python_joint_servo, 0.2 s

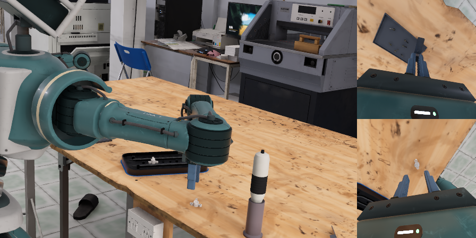R joints 88 71 -91 124 -93 88 -71, 368 -286 68, 1 0 -100, -83 -56 -1, 40. L joints 65 72 -62 105 84 -96 48, 423 385 74, 0 0 -100, -30 95 0, 7. Torso joints 278. Base. Camera -483 -1134 592, 65 71 -28, 75 -66 6
right.servo_j([1.528, 1.233, -1.583, 2.163, -1.615, 1.535, -1.234])
right.gripper.move(0.040)
left.servo_j([1.130, 1.257, -1.080, 1.829, 1.458, -1.670, 0.834])
left.gripper.move(0.007)
torso.move(0.278)
base.move(0.000, 0.000, 0.000)

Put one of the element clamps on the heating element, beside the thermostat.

right.servo_j([1.507, 1.249, -1.593, 2.163, -1.637, 1.510, -1.240])
left.servo_j([1.136, 1.163, -1.075, 1.893, 1.444, -1.706, 1.102])
left.gripper.move(0.000)
